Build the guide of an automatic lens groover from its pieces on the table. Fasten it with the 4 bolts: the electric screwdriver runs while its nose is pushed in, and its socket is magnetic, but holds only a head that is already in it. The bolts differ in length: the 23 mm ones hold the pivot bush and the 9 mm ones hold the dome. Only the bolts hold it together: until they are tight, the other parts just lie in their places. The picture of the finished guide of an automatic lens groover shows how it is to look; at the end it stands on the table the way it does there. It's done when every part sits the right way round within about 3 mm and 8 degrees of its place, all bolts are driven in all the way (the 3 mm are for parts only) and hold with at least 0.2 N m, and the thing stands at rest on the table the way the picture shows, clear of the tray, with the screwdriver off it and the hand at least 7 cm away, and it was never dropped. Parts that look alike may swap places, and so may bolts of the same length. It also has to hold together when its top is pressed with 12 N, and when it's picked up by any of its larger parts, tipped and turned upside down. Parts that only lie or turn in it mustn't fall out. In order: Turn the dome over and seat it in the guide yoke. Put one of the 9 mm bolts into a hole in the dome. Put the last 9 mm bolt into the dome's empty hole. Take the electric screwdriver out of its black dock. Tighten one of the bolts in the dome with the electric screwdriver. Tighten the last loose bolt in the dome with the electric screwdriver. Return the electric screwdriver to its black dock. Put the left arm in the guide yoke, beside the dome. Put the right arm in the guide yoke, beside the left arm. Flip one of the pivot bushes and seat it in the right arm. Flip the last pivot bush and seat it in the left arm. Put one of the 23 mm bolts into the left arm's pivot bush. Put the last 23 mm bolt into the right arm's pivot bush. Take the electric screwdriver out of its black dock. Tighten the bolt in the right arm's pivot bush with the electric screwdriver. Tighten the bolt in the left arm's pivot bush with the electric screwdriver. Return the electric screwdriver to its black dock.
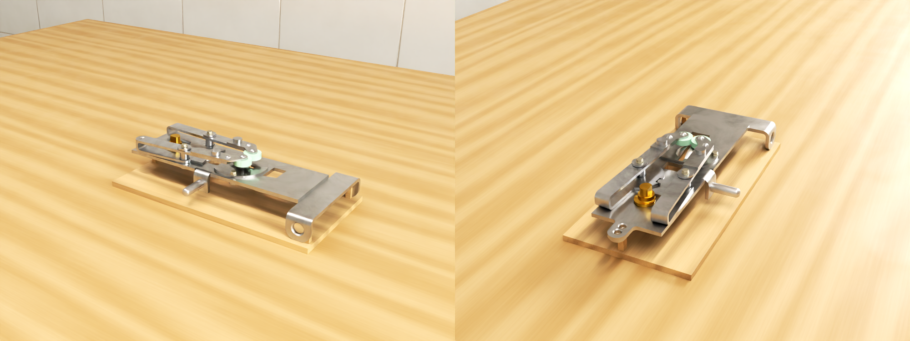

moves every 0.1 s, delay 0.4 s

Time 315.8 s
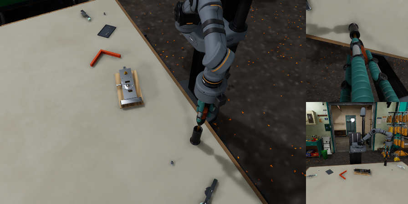C555 R544704378499600501400499507035e540615435

hold
hold
hold
hold
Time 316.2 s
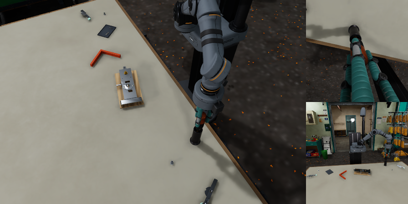C555 R544712378500600501400500507035e539618433

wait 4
R500500500
R500502500
R500504500
R500506501e499506502
R500507501
R499507500e500509502
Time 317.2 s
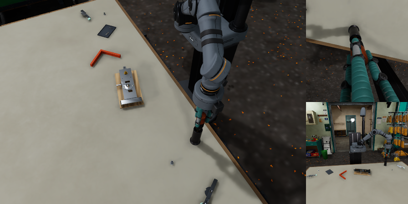C555 R544712378500600501400500507035e539618433

R500506500
R500504500
R500499500500500500500
hold
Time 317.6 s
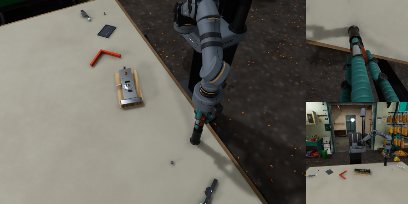C555 R544715379500600501400500507035e539620433

hold
hold
hold
R500500500500500500518
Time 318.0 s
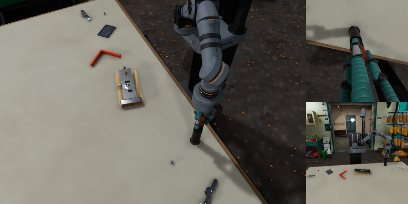C555 R544716378500600501400500507035e539622433

hold
hold
hold
hold
R500492500
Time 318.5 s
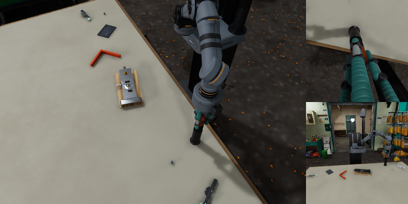C555 R544716378500600501400500507037e539621433

R500482500
R500470500
R500461500
R500463500
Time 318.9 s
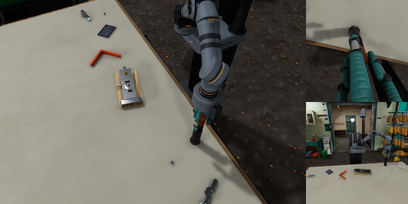C555 R544716378500600501400500507054e539622433

R500473500
R499485500
hold
R500500500
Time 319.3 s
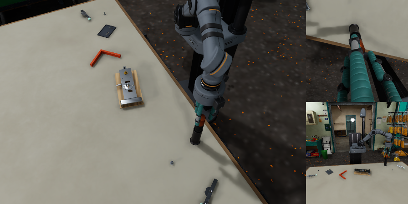C555 R544704378500600500400500507054e539618436

hold
hold
hold
hold
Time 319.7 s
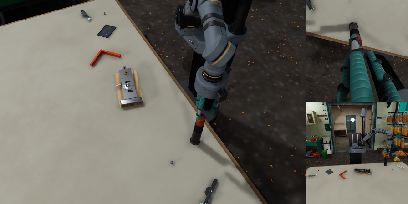C555 R544696378500600500400500507054e540616437

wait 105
B500503500
B500510500
B500521500
B500533500
B500544500
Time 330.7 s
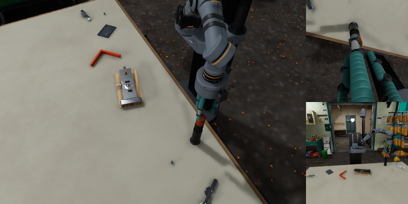C555 R544696378500600501400500507054e540616437

B500552500
B500558500
B500562500
B500565499
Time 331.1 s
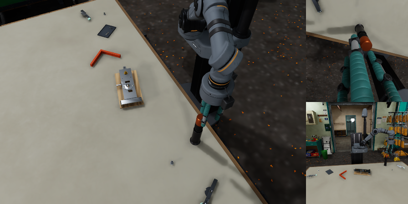C555 R547696371500600500400500507054e544616429

B500566499
B500564500
B500560500
B500555500
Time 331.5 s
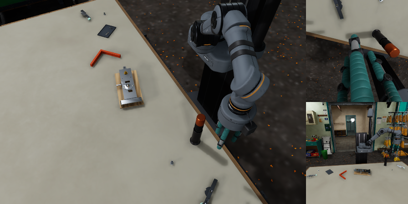C555 R558696349500600500400500507054e555616407

B500547500
B500538500
B500528500
B500517500
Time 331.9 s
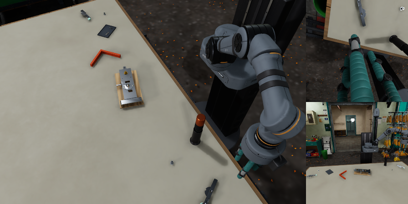C555 R572696321500600501400500507054e567616382

B500507500
hold
hold
hold
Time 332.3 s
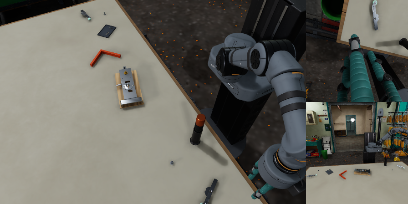C555 R579697307500600501400500507054e575616366

hold
hold
hold
hold
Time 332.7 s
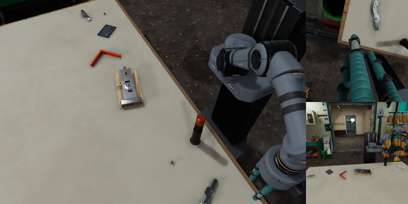C555 R579696306500600501400500507054e576616365

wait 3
R498502501500501500500
R495508502500502500500
R491516505500504500497
R484525508500507500500
R479533509500510500494
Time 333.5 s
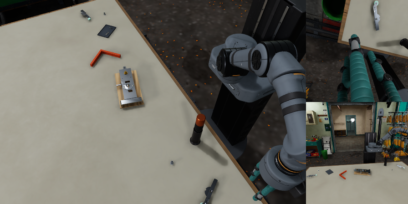C555 R579696306500600501400500507054e576616364

R477537510500511500500
R477539510499511500500
R477539510499511500500
R476539511500511499494
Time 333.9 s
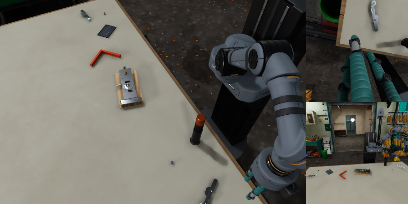C555 R576701308500600501401500511050e573617365

R476539511500511499500
R476538511499511500497
R478535510499511500500
R482529508499509500500
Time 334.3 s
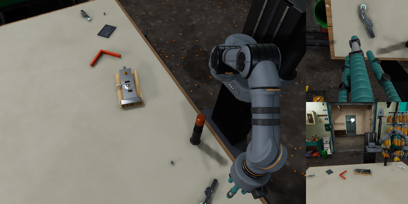C555 R565720312500600501405500530047e566620365

R487521505500506500500
R493512503500503500500
R497504501
hold
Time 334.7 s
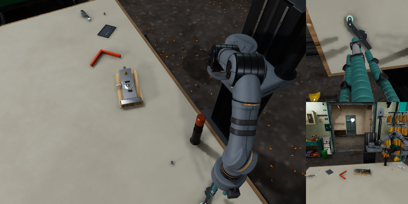C555 R555737317501600500411500545039e559626362

hold
hold
hold
hold
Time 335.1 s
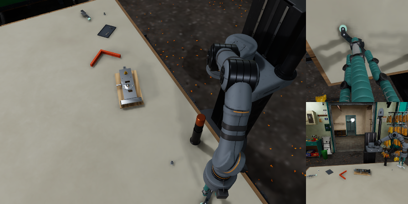C555 R551743319501600500414501551038e556629361

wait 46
R500503500
R500510500
R500517500
R500521501
R500519501
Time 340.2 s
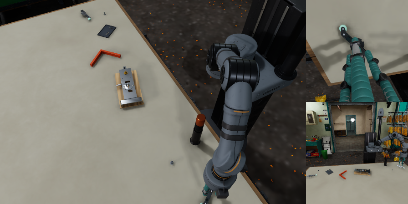C555 R551743319501600500414501551038e556628361

R500513500
R500506500
hold
hold
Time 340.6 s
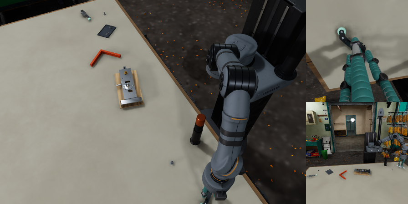C555 R551751319501600501414500551038e556633358

hold
R500500500500500501480
hold
R500500500500500500500
hold
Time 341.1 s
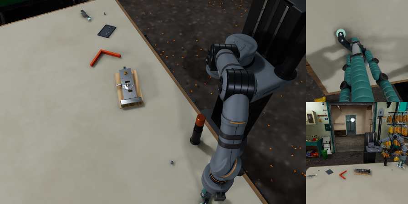C555 R551753319501600500414501551038e555635357

hold
hold
R500500500500500500493
R500500500500500500504
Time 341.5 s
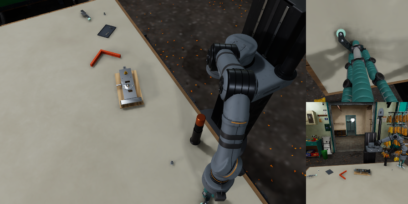C555 R551753319500600500414500551024e556635357

hold
hold
hold
hold
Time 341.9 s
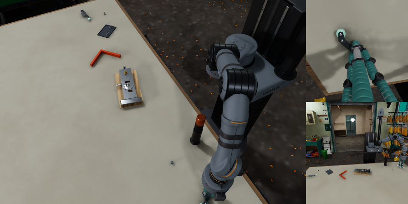C555 R551753319500600500414500551023e555635357

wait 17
R500495500
R500489501
R497480505
R494471510500499500500
R489464517500497500500
R486461523501497500500
R484460527501497500500
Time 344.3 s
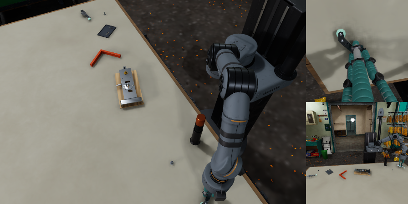C555 R551751319500600500414500551023e556633358

R483460528501496500500
R483460528501496500500
R484460528501497500500
R484461528502496500500
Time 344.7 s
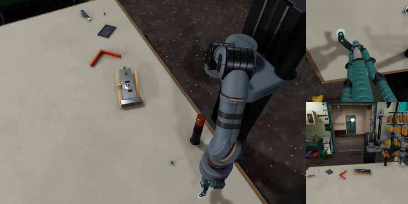C555 R546736326500600499412500548023e553621368

R483461528502496500500
R482461527501497499500
R482462528501497500500
R481473527501496500500
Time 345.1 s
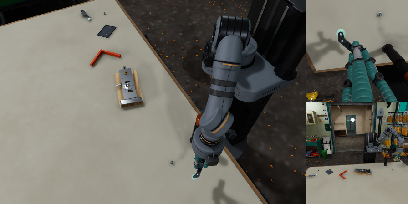C555 R539719338500600499410500543023e550609385

R480488526501496500500
R478508525501496500500
R476525525501496500500
R475533525501497500500
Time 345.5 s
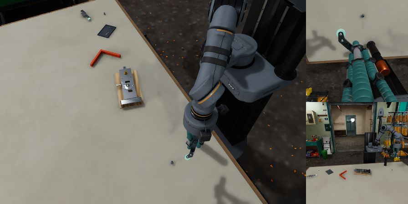C555 R532704348500600499408501539023e549602401

R474536525500497500500
R474537525499496500500
R475537524500496501500
R475537524500496501500
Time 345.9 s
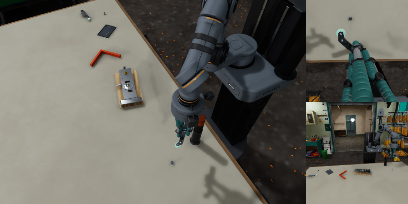C555 R522704361500600500405500532023e544601408

R476537525500496501500
R475535526500496500500
R476533527500496500500
R476526531499496501500
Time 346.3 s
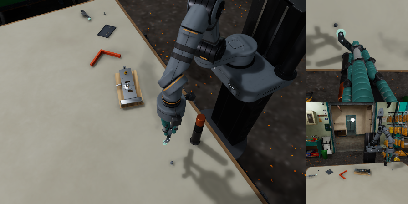C555 R511720372500600500404500527023e534605407

R477517536499496501500
R480506542500496500500
R481500545500495500500
R481497547500495501500
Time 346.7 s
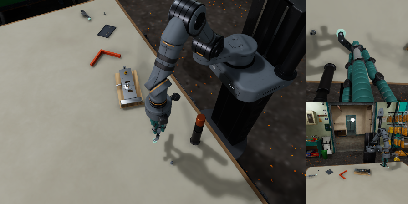C555 R501734382501600501402500521023e521613407

R481496548501495500500
R481496548501495500500
R480495547501495500500
R481492547501495500500
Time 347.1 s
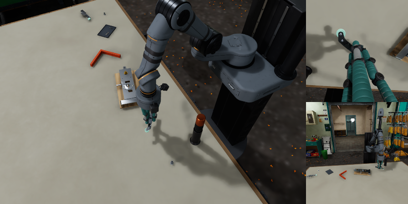C555 R492741398500600500401500515023e513615418

R482488546500495500500
R483487546500494501500
R484488546501494501500
R484493546501494500500
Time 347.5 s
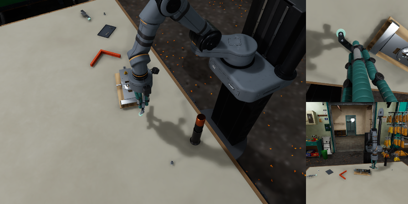C555 R483739419500600500400500507023e508614434

R483498546500495500500
R483502546500495500500
R484506544501495500500
R488513534501496501500
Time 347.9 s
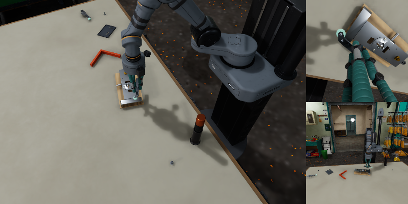C555 R474734442499600500400499497023e508612450

R492518522500497501500
R496516511
R499512503
R500506500
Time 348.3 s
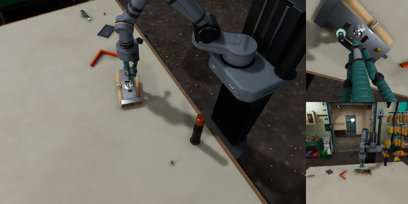C555 R467734462500600500401500489023e505615463

hold
hold
hold
hold
